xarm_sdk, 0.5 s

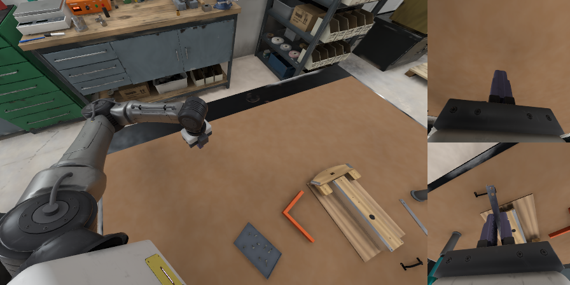R 540 -534 161, 0 0 -100, -76 64 0, 10. L 389 269 160, 0 -1 -100, 98 -20 0, 0. Base. Head 40 60. Camera 211 43 655, 38 32 -87, 64 -77 0
right.set_servo_cartesian([539.8, -534.3, 161.0, 179.8, 0.1, -130.2])
right.set_gripper_position(91)
left.set_servo_cartesian([389.3, 269.0, 160.3, -179.9, 0.4, 78.7])
left.set_gripper_position(0)
base.move(0.0, 0.0, 0.0)
head.move(39.9, 60.0)

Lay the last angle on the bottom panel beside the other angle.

right.set_servo_cartesian([539.7, -534.9, 160.7, 179.9, 0.1, -130.2])
right.set_gripper_position(68)
left.set_servo_cartesian([389.3, 268.6, 160.2, -179.8, 0.4, 78.7])
left.set_gripper_position(3)
base.move(-21.8, -42.4, 12.2)
head.move(39.8, 60.0)
